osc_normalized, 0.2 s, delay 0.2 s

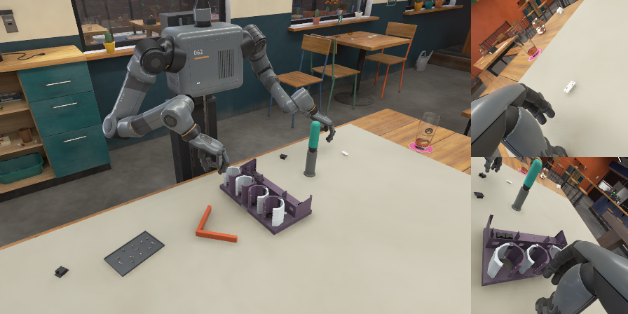R 397 -175 153, 0 0 -100, 66 75 1, 31, tips 17 23 124, 26 71 124, 6 71 125, -13 40 67. L 321 433 49, 1 0 -100, -48 -87 0, 46, tips 17 -15 123, 26 -78 125, 6 -78 125, -13 -40 67. Base. Camera 1192 -603 731, -72 47 -51, 55 84 -1

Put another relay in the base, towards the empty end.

[0.012, -0.302, -0.007, -0.004, 0.007, -0.243, 0.34, 0.000, 0.000, 0.000, 0.000, 0.000, 0.000, 0.000, 0.000, 0.000, 0.000, 0.000, 0.000, 0.000, 0.000, 0.000, 0.000, 0.000, 0.000, 0.03, 0.000, 0.000, 0.000, 0.000, 0.000, 0.000, 0.000, 0.000, 0.000, 0.000, 0.000, 0.000, 0.000, 0.000, 0.000]
